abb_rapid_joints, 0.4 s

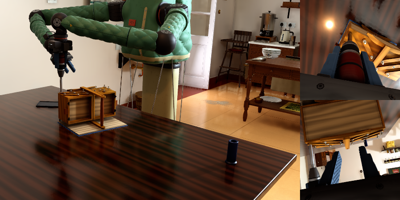R joints 79 53 -99 117 -71 27 140, 673 -46 238, 8 83 -56, -99 10 0, 33. L joints 77 30 -75 94 78 -98 151, 830 68 299, 1 0 -100, -100 0 -1, 35. Torso joints 756. Camera 1955 1449 631, -78 -57 -27, -60 80 5
T_ROB_R: MoveAbsJ [79.2,52.6,-98.7,117.4,-71.3,26.8,139.7], vmax, fine, tool0;
T_ROB_R: g_MoveTo 33.4;
T_ROB_L: MoveAbsJ [76.7,30.3,-74.7,93.6,78.3,-98.5,150.8], vmax, fine, tool0;
T_ROB_L: g_MoveTo 35.3;
Set_torso [756.3];

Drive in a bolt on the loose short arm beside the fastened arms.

T_ROB_R: MoveAbsJ [79.6,52.7,-98.7,117.8,-71.5,26.8,140.1], vmax, fine, tool0;
T_ROB_L: MoveAbsJ [78.0,32.5,-74.1,98.0,80.7,-100.1,153.2], vmax, fine, tool0;
T_ROB_L: g_MoveTo 25.4;
Set_torso [753.9];
